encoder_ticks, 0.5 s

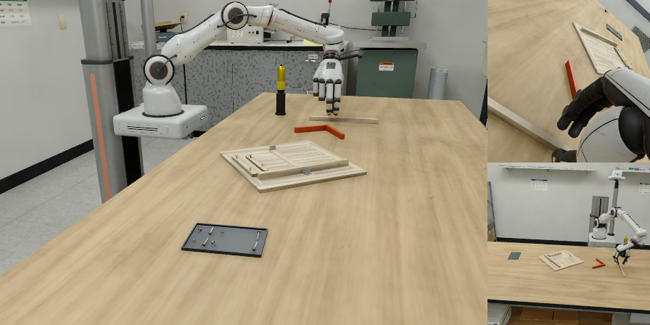R joints -24 51 58 -70 107 85, 729 139 809, 1 -5 -100, 3 -100 5, 28, tips 21 42 177, 34 91 178, 9 91 178, -14 57 94, -30 55 84. Torso joints 380. Base. Camera 859 -1474 1167, -28 90 -34, 96 29 -1
1777,2627,2712,1247,3263,3018,28,21,42,177,34,91,178,9,91,178,-14,57,94,-30,55,84,380,0,0,2048

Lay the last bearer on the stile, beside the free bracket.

1777,2637,2730,1261,3233,3048,27,21,43,177,34,91,178,9,91,177,-14,57,94,-30,55,84,380,0,0,2048
